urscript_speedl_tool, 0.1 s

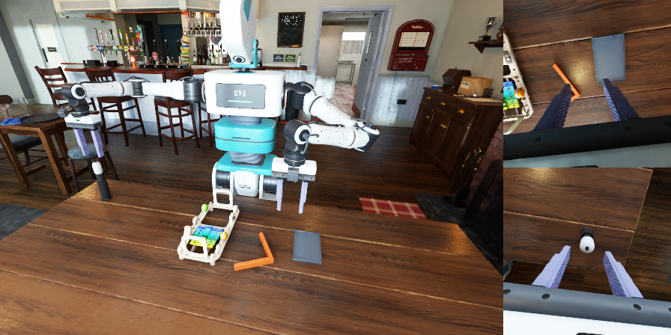R -683 411 955, 0 100 0, -98 0 21, 64. L 130 469 649, 0 100 0, 98 0 -20, 60. Base. Camera 644, 0 45 89, 100 -1 0

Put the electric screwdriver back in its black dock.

speedl(in_tool([-0.003, 0.000, -0.018, 0.00, 0.00, 0.00]), a=5) # right
rq_move(127) # right
speedl(in_tool([0.000, 0.000, 0.000, 0.00, 0.00, 0.00]), a=5) # left
rq_move(136) # left
set_base([0.000, 0.000, 0.00])
